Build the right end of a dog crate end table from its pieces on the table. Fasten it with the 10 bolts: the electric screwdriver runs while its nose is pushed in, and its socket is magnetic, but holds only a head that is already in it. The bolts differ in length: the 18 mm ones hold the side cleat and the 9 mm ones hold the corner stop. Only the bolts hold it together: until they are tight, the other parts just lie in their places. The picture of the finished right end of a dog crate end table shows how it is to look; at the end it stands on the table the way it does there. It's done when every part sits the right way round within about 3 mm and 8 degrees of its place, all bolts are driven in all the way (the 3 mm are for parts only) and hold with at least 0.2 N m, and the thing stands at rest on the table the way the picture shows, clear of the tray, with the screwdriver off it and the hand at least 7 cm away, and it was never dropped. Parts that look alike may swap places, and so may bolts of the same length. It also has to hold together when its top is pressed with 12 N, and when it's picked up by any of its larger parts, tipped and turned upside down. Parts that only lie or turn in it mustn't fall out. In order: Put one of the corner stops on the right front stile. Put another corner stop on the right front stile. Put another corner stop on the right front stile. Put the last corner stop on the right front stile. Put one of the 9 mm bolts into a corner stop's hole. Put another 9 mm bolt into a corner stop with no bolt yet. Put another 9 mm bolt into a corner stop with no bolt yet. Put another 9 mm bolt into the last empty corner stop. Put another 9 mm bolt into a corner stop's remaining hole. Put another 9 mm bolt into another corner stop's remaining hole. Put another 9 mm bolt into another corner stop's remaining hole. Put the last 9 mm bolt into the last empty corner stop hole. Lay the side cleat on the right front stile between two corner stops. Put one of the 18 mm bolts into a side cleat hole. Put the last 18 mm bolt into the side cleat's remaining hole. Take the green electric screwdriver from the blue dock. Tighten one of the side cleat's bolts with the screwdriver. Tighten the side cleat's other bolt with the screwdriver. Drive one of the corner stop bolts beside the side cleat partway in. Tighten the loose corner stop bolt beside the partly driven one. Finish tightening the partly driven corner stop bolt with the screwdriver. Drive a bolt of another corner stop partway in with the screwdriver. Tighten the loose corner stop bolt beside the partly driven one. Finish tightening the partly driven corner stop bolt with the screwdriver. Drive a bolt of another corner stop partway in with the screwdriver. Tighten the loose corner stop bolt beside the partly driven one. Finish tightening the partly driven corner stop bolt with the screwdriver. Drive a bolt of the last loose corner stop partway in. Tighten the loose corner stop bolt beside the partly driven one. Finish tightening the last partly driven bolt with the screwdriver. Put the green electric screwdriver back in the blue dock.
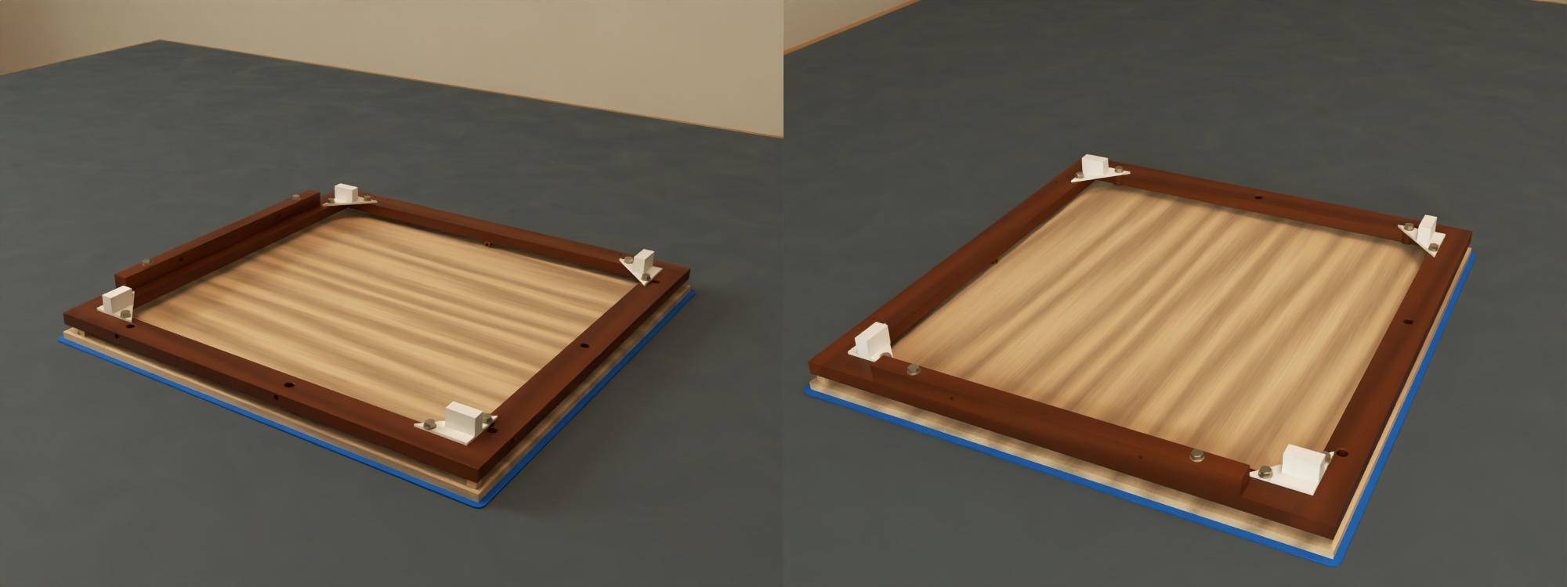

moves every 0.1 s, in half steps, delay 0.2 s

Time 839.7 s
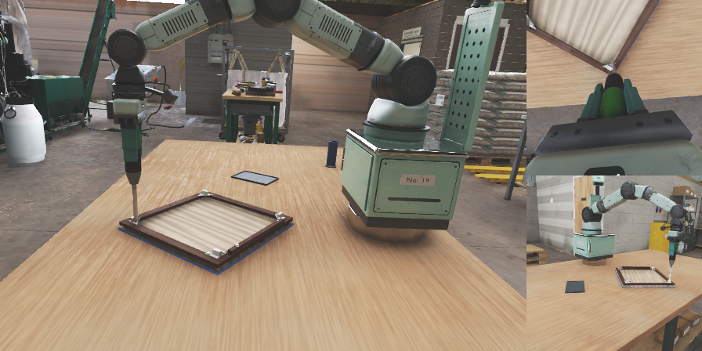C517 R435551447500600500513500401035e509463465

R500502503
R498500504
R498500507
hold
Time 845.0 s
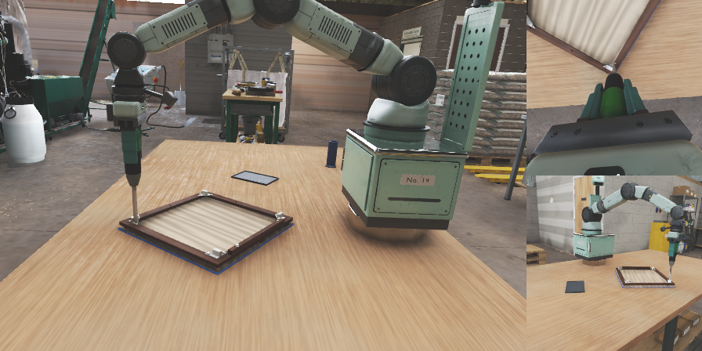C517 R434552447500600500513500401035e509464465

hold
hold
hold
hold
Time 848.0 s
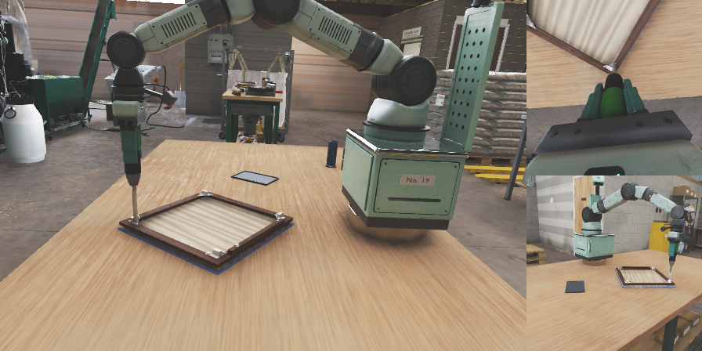C517 R434552447500600500513500401035e509464464

hold
hold
hold
hold
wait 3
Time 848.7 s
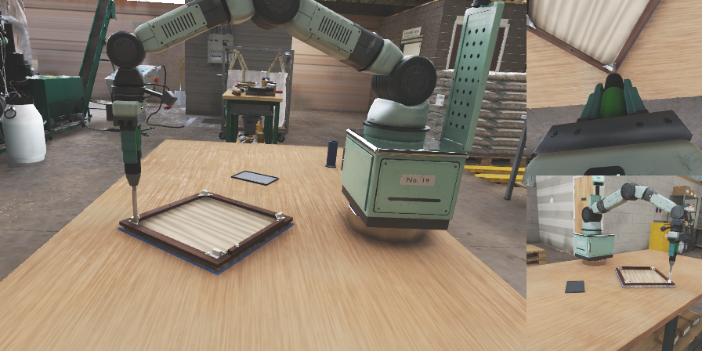C517 R434552447500600500513500401035e509464464

R501500499
R501494499
R501484501
R493476510
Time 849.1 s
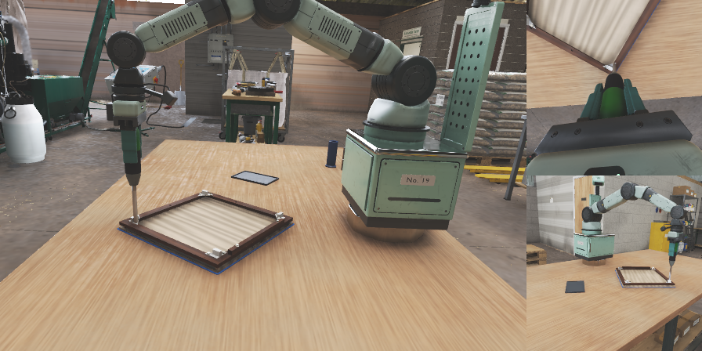C517 R434552447500600500513500401035e509464464

R482474522
R476484530
R475490534
R482494522
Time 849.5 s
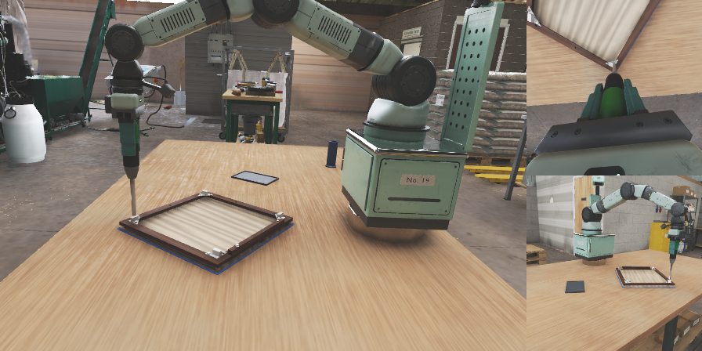C517 R432548450500600500513500401035e508463466

hold
hold
R500498500
hold
hold
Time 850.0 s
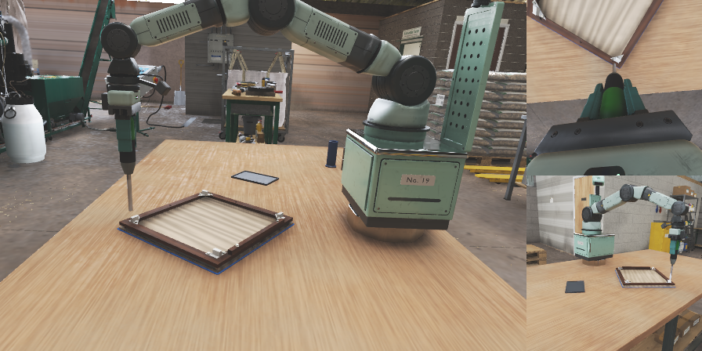C517 R429547454500600500513500401035e507467468

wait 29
R507500502
R520504506
R522508506
R515510505
R506510500
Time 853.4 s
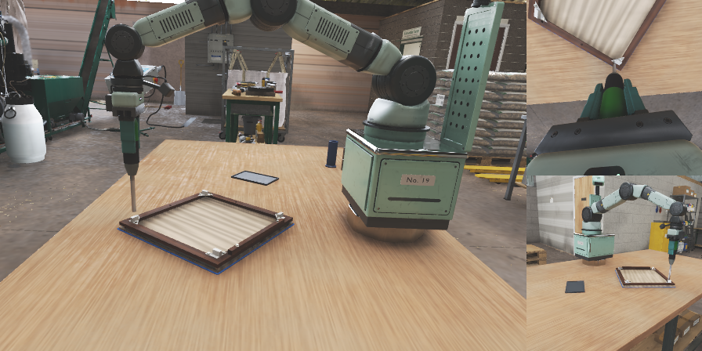C517 R432548455500600500513500401035e508464469

R500504500
hold
hold
hold
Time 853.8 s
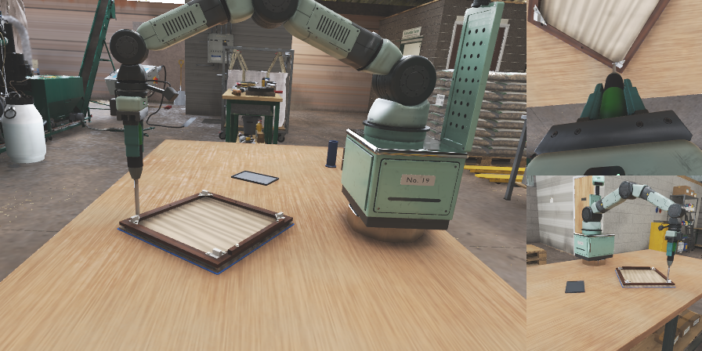C517 R433550455500600500513500401035e508463469

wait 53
R500500500
R500504500
R501504499
R500504500
hold
R500502500
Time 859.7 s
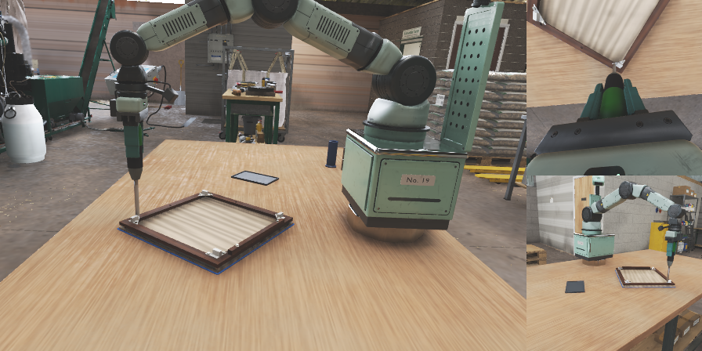C517 R433551455500600500513500401035e508463469

R501500499
hold
R499500499
R496500498
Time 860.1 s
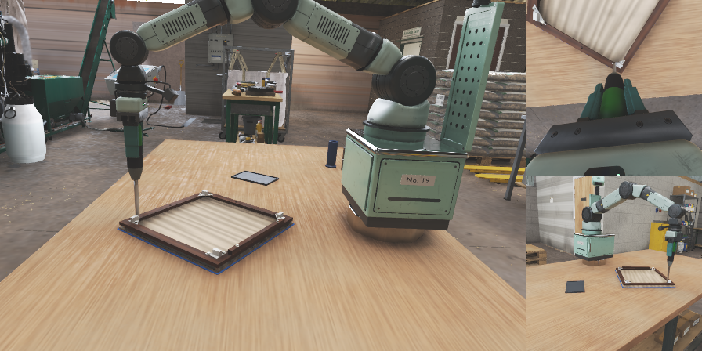C517 R433551455500600500513500401035e508463469

R497500497
R500500497
R503500497
R504498499
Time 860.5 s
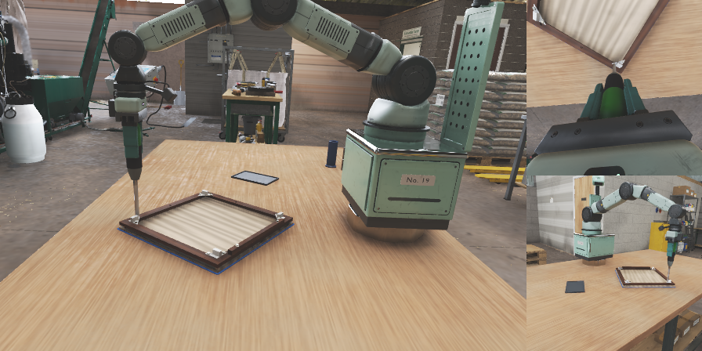C517 R433551454500600500513500401035e508464468

R504498502
R503498503
R501498504
R498500504
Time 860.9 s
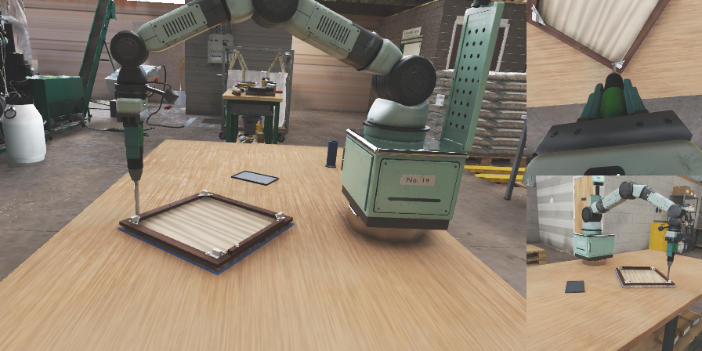C517 R433551454500600500513500401035e508463468

R497500503
R496500501
R496502498
hold
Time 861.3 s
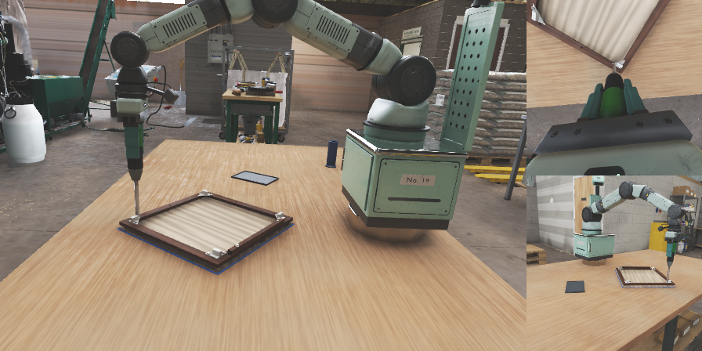C517 R433551455500600499513499401035e508463469

R500500497
R501500499
R501500499
hold
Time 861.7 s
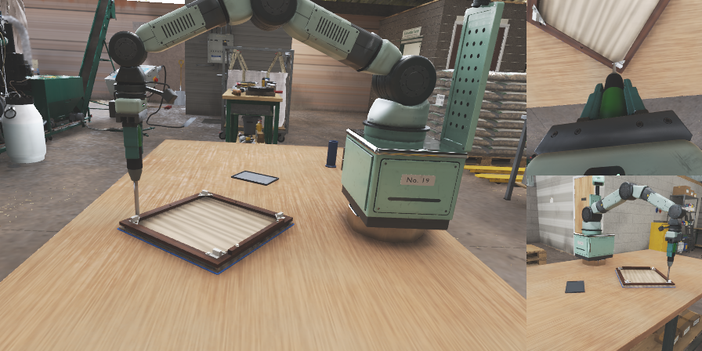C517 R433551455500600500513500401035e508464469

hold
hold
hold
hold
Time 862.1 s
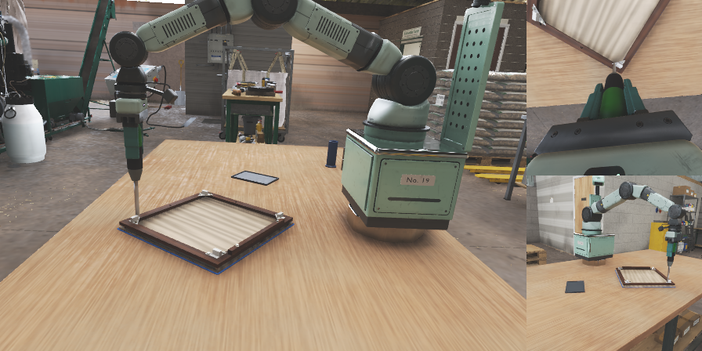C517 R433551455500600500513500401035e508464468

Re502498493
hold
hold
hold
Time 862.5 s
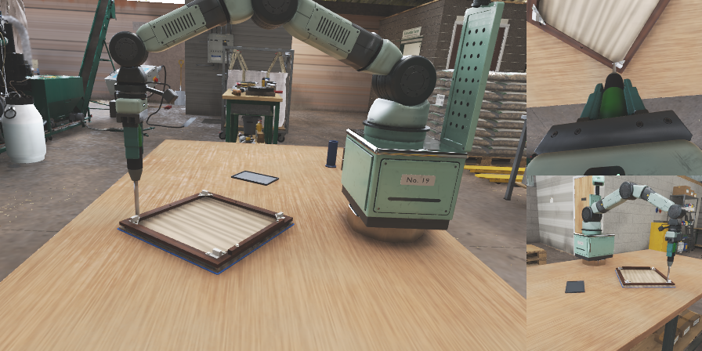C517 R433551455500600500513500401035e508464468

hold
hold
hold
hold
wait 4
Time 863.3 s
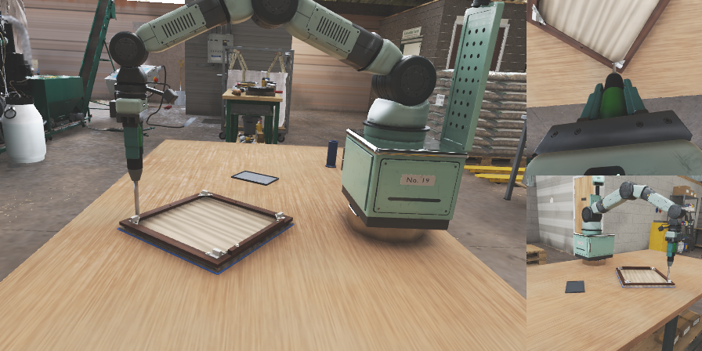C517 R433551455500600500513500401035e508463467

hold
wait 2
R503502500
R503504500
R503506500
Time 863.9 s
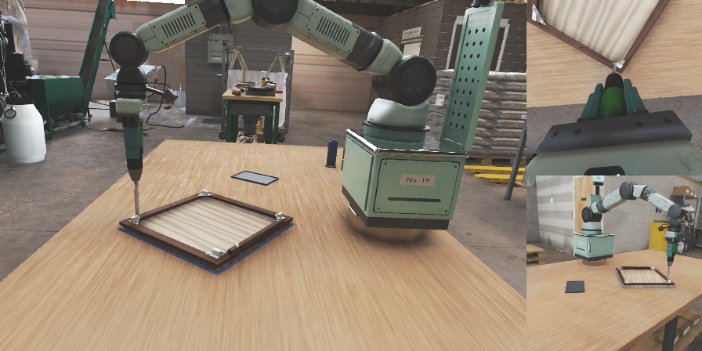C517 R433551455500600500513500401035e508463467

R503508500
R501510501
hold
R501508501
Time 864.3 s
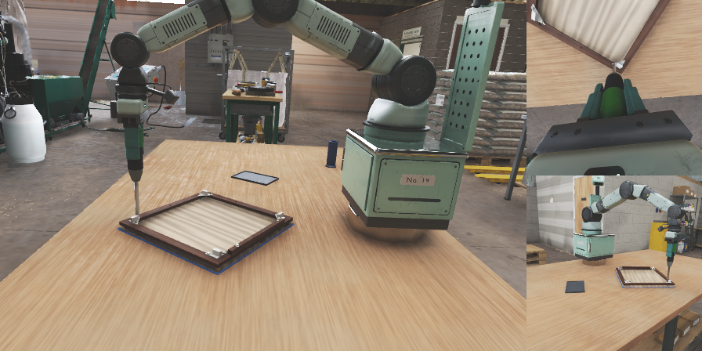C517 R433552455499600500513500401035e509463468

hold
hold
hold
hold
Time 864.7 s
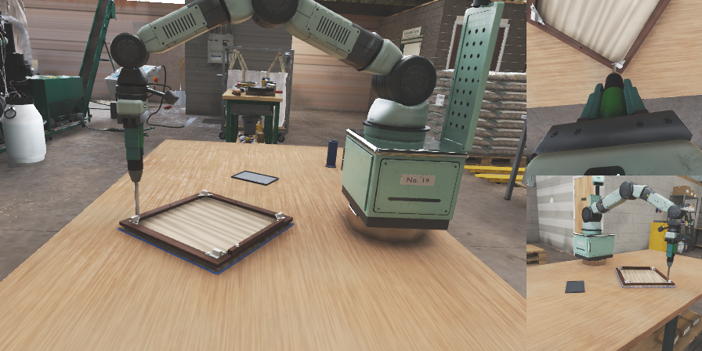C517 R433552455499600500513500401035e508463468

hold
hold
hold
hold
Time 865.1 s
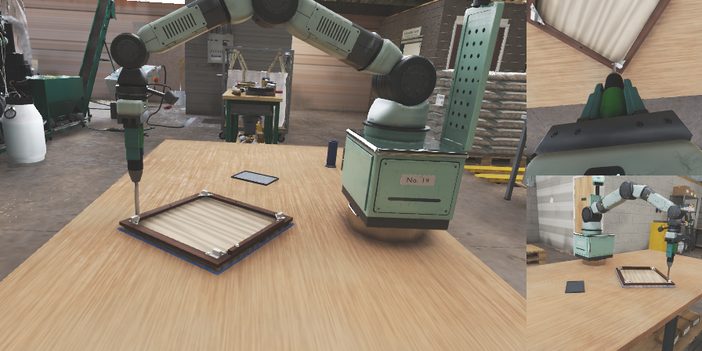C517 R433552455499600500513500401035e508463468

hold
hold
hold
R501502499
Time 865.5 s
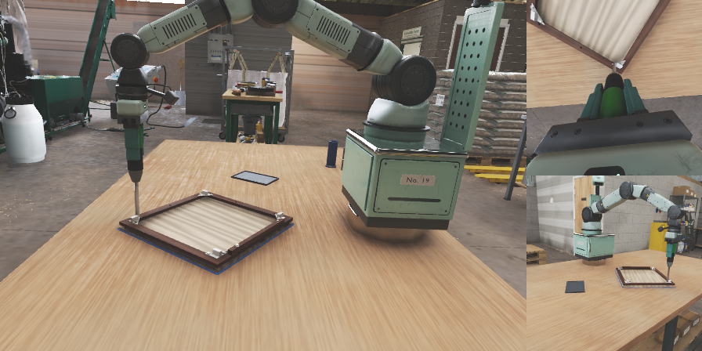C517 R433552455499600500513500401035e508463468

R501500499
R503500500
hold
hold
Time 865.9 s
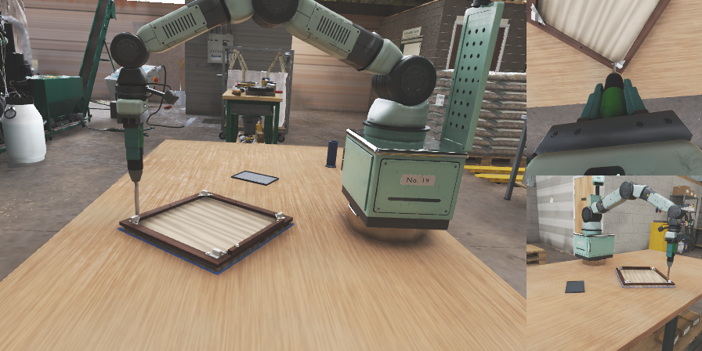C517 R433552455499600500513500401035e508463467

hold
hold
hold
hold
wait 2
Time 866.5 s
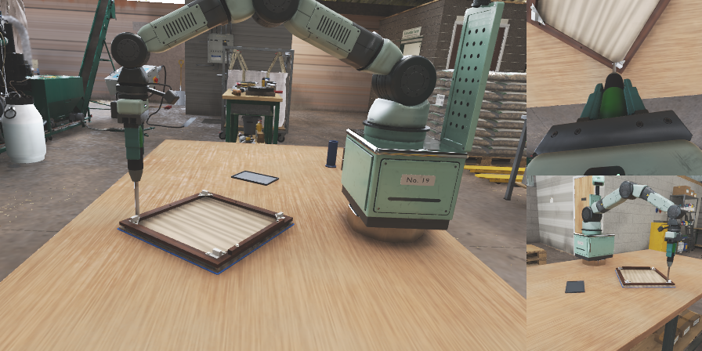C517 R433552455499600500513500401035e509463468

hold
hold
hold
hold
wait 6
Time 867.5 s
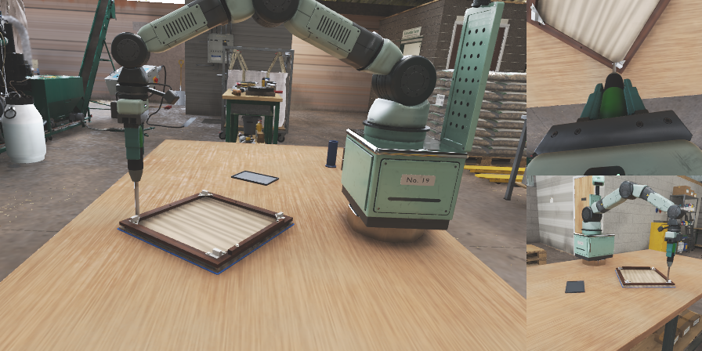C517 R433552455499600500513500401035e509463468

hold
hold
hold
hold
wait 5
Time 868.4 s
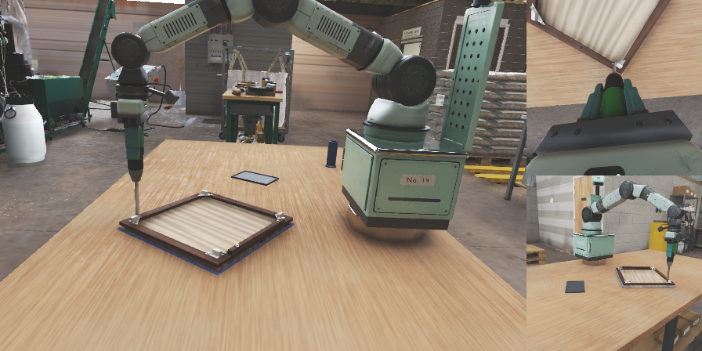C517 R433552455499600500513500401035e509463468

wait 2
R500502500
R500504500
R500506500
R500508500
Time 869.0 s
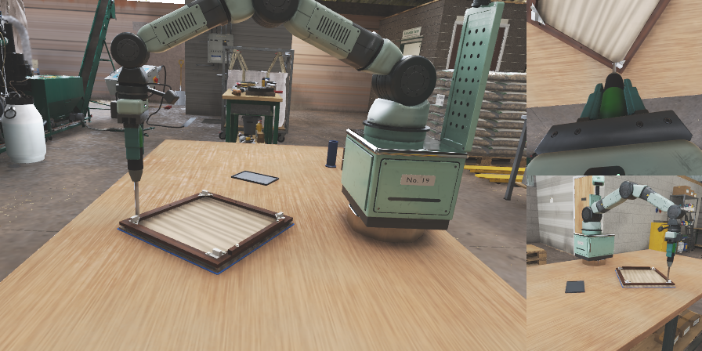C517 R433552455499600500513500401035e508463468

R500508500
hold
hold
R500508500
